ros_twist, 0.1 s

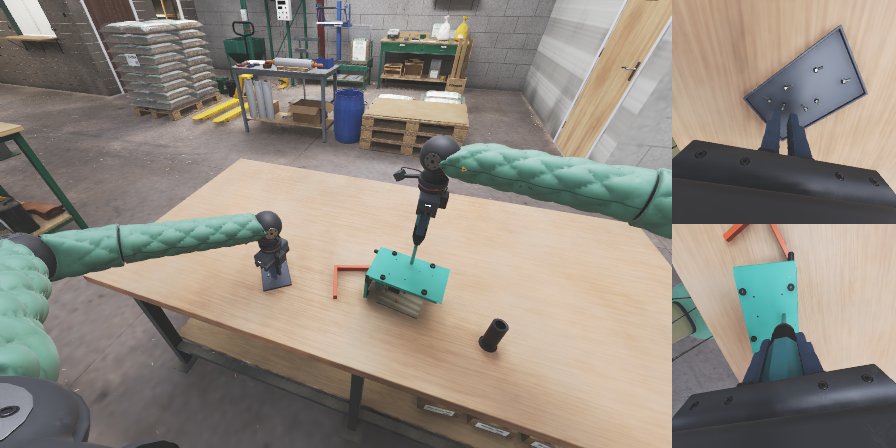R 780 -7 274, -1 1 -100, 100 -1 -1, 34. L 679 419 36, 0 0 -100, 97 -24 0, 11. Base. Camera 147 31 761, 74 24 -63, 31 -95 0

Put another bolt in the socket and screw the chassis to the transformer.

right_twist: {linear: {x: 0.011, y: 0.017, z: 0.000}, angular: {x: 0.00, y: 0.00, z: 0.00}}
right_gripper: {position: 0.000}
left_twist: {linear: {x: -0.003, y: -0.002, z: 0.003}, angular: {x: 0.00, y: 0.00, z: 0.00}}
left_gripper: {position: 0.011}
cmd_vel: {linear: {x: 0.000, y: 0.000}, angular: {z: 0.00}}
